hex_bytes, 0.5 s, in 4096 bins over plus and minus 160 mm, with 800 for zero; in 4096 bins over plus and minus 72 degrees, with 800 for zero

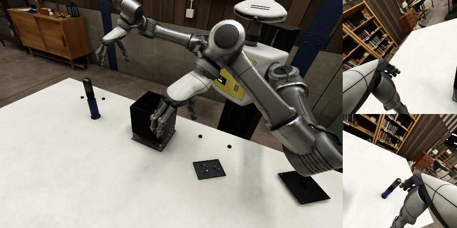R -240 325 788, 0 100 0, -85 0 -53, 104, tips 9 -10 133, 25 112 135, 7 113 135, -11 113 131. L 32 310 365, 0 100 0, 85 -1 52, 104, tips 9 10 133, 25 -112 135, 7 -113 135, -11 -113 131. Base. Camera 599, 4 62 79, 100 -7 0

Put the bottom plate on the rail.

7FA7FC7FF8008008000008008008008008008008008008008008008008068047FC8008008000008008008008008008008008008008008008007F537D909
